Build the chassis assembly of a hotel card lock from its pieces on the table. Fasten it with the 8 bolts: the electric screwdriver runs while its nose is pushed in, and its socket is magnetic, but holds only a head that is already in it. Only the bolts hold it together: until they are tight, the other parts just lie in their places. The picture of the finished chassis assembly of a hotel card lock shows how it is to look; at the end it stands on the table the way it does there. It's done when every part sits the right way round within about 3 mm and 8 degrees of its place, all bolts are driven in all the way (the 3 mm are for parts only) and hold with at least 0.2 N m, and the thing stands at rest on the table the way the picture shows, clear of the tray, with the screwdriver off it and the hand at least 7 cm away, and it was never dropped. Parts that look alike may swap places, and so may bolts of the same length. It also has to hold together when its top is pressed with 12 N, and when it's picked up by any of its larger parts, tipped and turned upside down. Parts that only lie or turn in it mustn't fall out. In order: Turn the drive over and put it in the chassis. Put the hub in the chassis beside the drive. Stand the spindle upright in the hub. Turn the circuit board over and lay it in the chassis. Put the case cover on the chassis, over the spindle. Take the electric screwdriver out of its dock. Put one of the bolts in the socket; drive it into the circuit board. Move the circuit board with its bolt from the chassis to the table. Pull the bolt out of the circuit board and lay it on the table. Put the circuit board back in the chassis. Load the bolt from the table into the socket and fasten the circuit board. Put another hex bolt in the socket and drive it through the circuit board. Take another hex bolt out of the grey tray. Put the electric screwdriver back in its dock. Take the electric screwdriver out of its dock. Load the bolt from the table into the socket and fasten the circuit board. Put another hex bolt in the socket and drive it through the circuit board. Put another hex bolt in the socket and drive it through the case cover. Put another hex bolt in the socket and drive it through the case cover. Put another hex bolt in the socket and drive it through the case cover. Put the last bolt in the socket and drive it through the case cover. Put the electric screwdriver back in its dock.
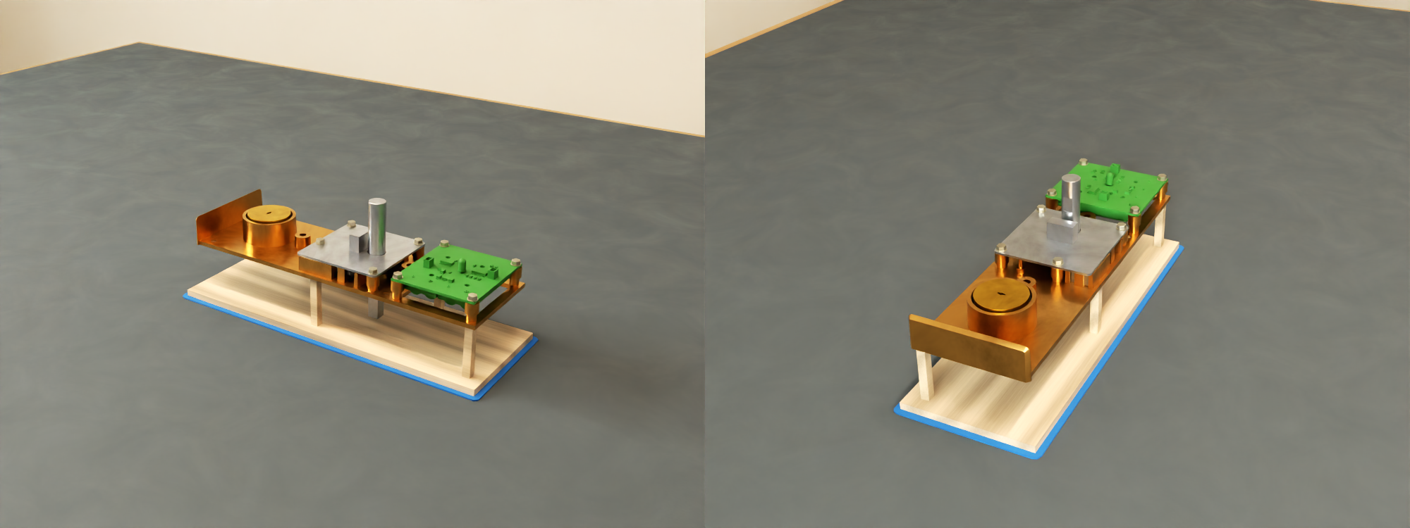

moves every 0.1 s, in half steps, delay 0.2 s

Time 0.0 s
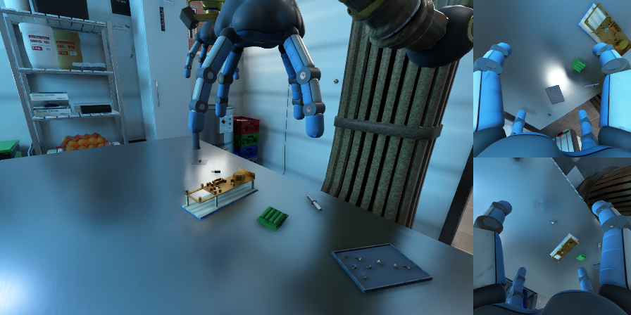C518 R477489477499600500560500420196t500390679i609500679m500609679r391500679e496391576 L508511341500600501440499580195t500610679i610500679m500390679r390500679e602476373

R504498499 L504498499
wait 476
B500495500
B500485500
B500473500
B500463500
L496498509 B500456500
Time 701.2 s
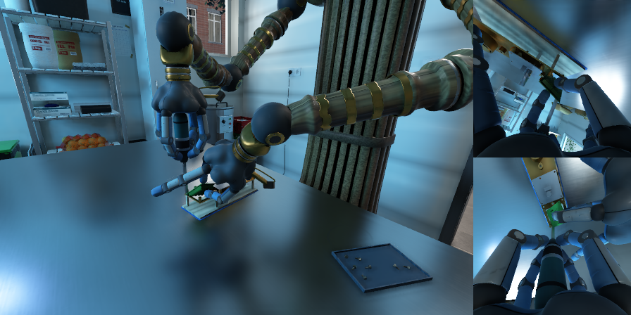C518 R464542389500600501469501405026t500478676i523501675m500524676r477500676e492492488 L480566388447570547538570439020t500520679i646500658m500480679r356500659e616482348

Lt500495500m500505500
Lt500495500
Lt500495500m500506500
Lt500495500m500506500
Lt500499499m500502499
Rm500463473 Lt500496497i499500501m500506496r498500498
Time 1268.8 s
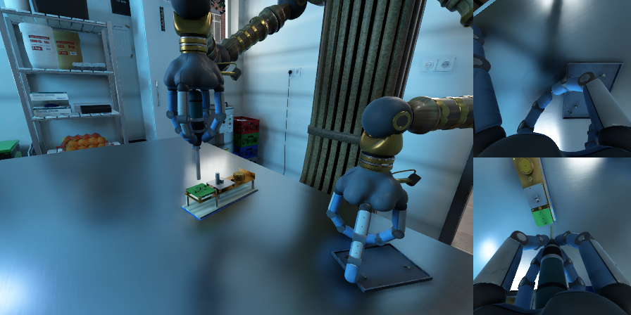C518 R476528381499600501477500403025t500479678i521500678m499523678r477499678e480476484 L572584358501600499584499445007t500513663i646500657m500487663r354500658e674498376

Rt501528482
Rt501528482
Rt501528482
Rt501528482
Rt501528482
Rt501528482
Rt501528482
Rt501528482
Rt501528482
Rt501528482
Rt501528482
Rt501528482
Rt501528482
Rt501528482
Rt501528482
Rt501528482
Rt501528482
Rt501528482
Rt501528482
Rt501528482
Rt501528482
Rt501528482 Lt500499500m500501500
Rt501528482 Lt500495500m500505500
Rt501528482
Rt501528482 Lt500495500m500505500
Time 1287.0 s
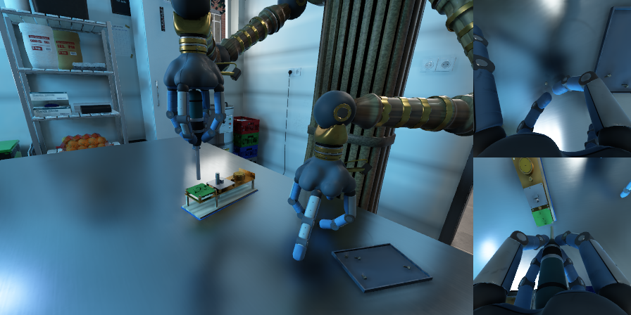C518 R476528381499600501477500403025t500479678i521500678m499523678r477499678e480476484 L551582368501600499584499445011t500516662i645500659m500485663r354500658e655504375

Rt501528482 L510502518
Rt501528482 L509506515
Rt501528482 L506510509
Rt501528482 L503510504
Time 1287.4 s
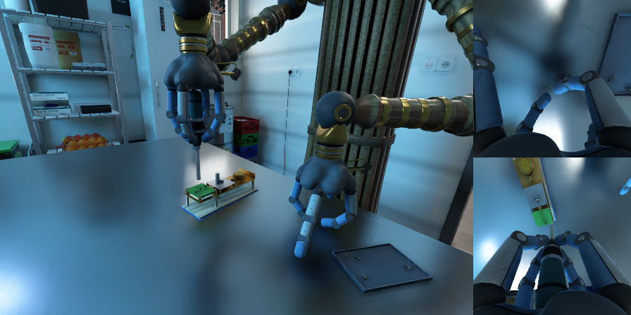C518 R476528381499600501477500403025t500479678i521500678m499523678r477499678e480476484 L553582371501600499584499445013t500516663i645500659m500483663r354500658e657505377

Rt501528482 L500508502
Rt501528482 L499504504
Rt501528482
Rt501528482 L500498502
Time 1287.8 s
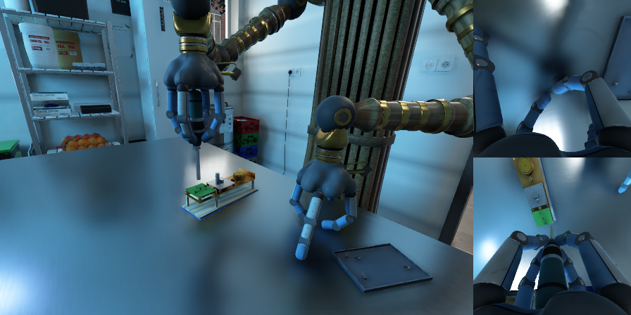C518 R476528381499600501477500403025t500479678i521500678m499523678r477499678e480476484 L554585371501600499584499445013t500516663i645500659m500483663r354500658e657505377

Rt501528482
Rt501528482
Rt501528482
Rt502528482
Rt502528482
Rt502528482
Rt502528482
Rt502528482
Rt502528482
Rt502528482
Rt502528482
Rt502528482
Rt502528482
Rt502528482
Rt502528482
Rt502528482
Rt502528482
Rt502528482
Rt502528482
Rt502528482 Lt500496500m500504500
Rt502528482 Lt500495500m500505500
Rt502528482 Lm500505500
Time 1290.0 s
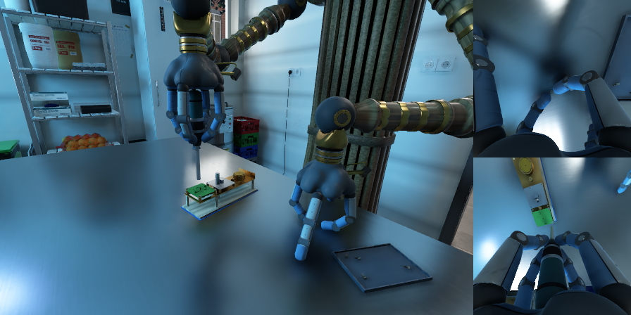C518 R476528381499600501477500403025t500479678i521500678m499523678r477499678e480476484 L553585371501600499584499445012t500516663i645500659m500484663r354500658e657505377

Rt502528482 Lt500495500m500505500
Rt502528482 Lt500495500m500505500
Rt502528482 Lm500505500
Rt502528482 Lt500500499i500500499m500502498r501500501
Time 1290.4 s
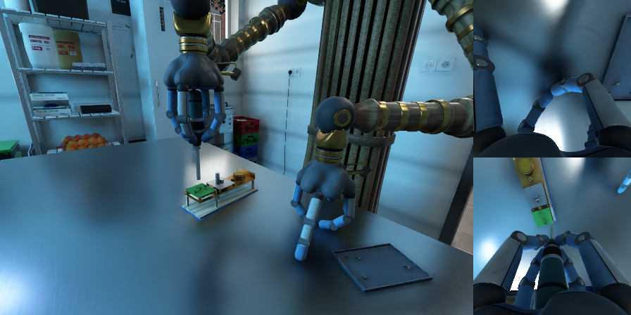C518 R476528381499600501477500403025t500479678i521500678m499523678r477499678e480476484 L553585371501600499584499445000t500509663i645500659m500490664r354500658e657505377

Rt502528482 Lt500500498i498500502m500503497r505500504
Rt502528482 Li497500502r507500506
Rt502528482 Lt500497499i498500501m500503498r508500506
Rt502528482 Li499500501r506500505
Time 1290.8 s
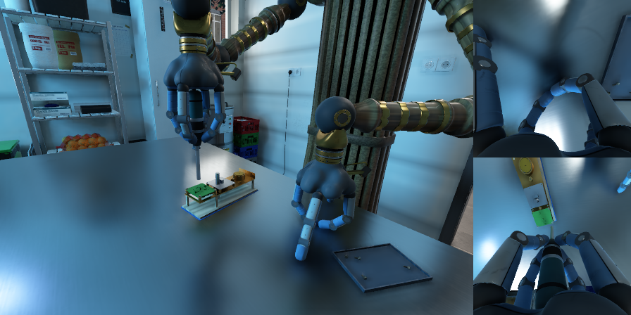C518 R476528381499600501477500403025t500479678i521500678m499523678r477499678e480476484 L553585371501600499584499445000t500510663i641500662m500491663r358500661e657505377

Rt502528482 Lr504500503
Rt502528482 Lr503500502
Rt502528482 Lt500498498i501500499
Rt502528482
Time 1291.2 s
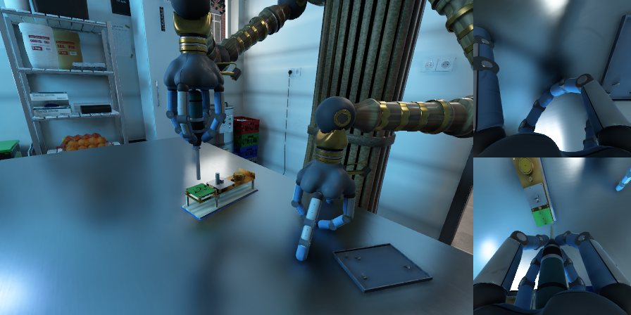C518 R476528381499600501477500403025t500479678i521500678m499523678r477499678e480476484 L553585371501600499584499445000t500509663i639500664m500490663r364500666e657505377

Rt502528482
Rt502528482 Li499500501
Rt502528482 Li498500501
Rt502528482 Li499500501
Rt502528482
R503496504498502498500t502528482 L501494504i498500501
R505496503495504497500t502528482 L501486504i501500499
R509496504493510493500t502528482 L500474502i501500499r501500501
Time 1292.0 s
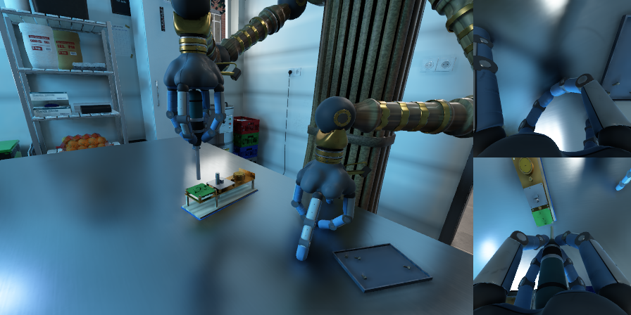C518 R476528381500600500476500403025t500479678i521500678m499523678r477499678e480476484 L553584371501600499584499445000t500509663i637500665m500490663r365500666e657505377

R513498506488516488500t502528482 L500460500500498500500i498500501
R518500507485520485500t502528482e506528529 L500448500505496503500i497500502
R520500508482522483500t502528482 L498436498509492504500i497500502
R520500508482524481500t502528482 L497428493514488508500
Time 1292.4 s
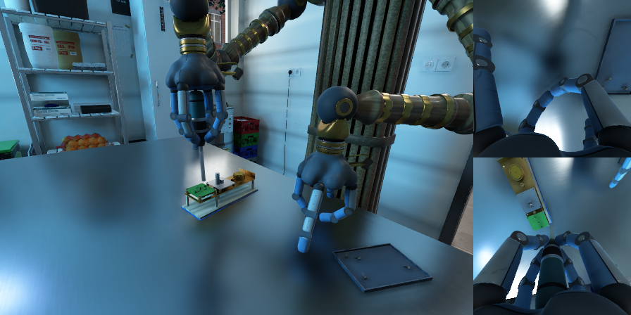C518 R479529381507599492465495406025t500479678i521500678m499523678r477499678e481481489 L553576371499600500584501446000t500509663i635500666m500490663r366500667e658504376

R522502506482524479500t502528482 L496426491518484511500e505506513
R524502506481524477500t502528482 L494430489523480512500
R524500508483524477500t502528482 L493438487525480513500e509492492
R522502508485524476500t502528482 L493452487525478513500e511486484
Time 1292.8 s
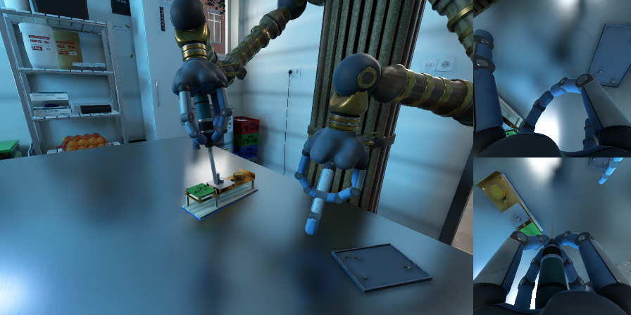C518 R484529381520595476447489416025t500479678i521500678m499523678r477499678e487491498 L552561369491599513590513458000t500509663i635500666m500490663r366500667e660505378

R522502506485522474500t502528482i461500471 L493466485527478513500
R522502508485522474500t502528482 L491480487529480511500
R522504508485522474500t502528482 L492490489529480511500
R522504508486520472500t502528482 L492496489529480511500
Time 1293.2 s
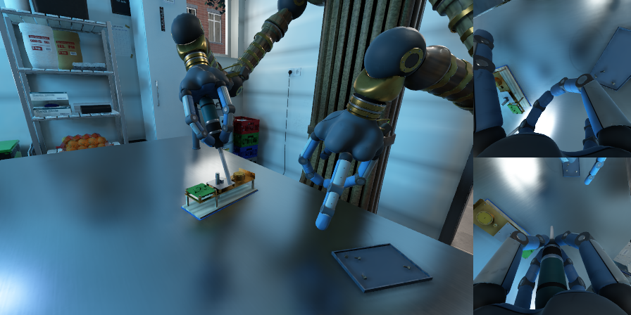C518 R489530381531586461431492428025t500479678i521500678m499523678r477499678e495501506 L550552366479593530593528476000t500509663i635500667m500490663r366500667e662505379

R524502506488520472500t502528482 L493498487528480509500
R522502506488520472500t502528482 L493498487528480509500
R522504508488518470500t502528482 L493500487530482508500
R524504508490516469500t502528482 L494498489530482506500
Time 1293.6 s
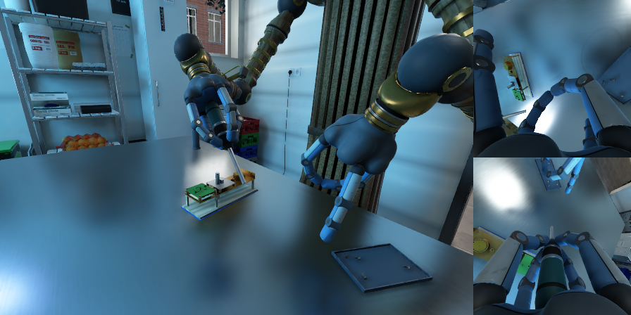C518 R494531382541574447420501440025t500479678i521500678m499523678r477499678e506509511 L548552363467583545593537498000t500509663i635500667m500490663r366500667e660508384

R522504506490516469500t502528482 L492496489529484504500
R522504506490516467500t502528482 L492492489531484504500
R522504506492514467500t502528482 L493490487531484504500
R522504506492514467500t502528482 L494486489531486504500
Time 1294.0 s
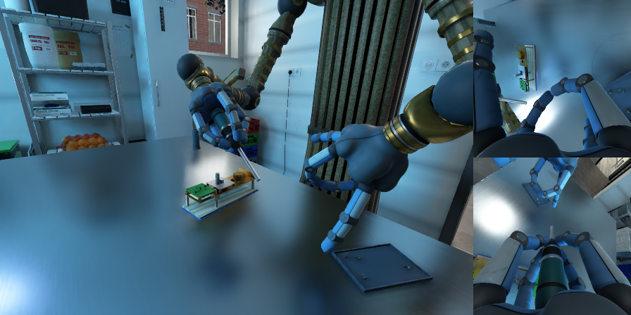C518 R499532382550558436415518450025t500479678i521500678m499523678r477499678e516515515 L545550361458569559590539519000t500509663i635500667m500490663r366500667e656510385

R524504508492512467500t502528482 L492484489533488504500
R524506508492512467500t502528482 L490482490533488504500
R524506506493510465500t502528482 L492480489533488502500
R524504506493508465500t502528482 L492480491533490502500e486492478
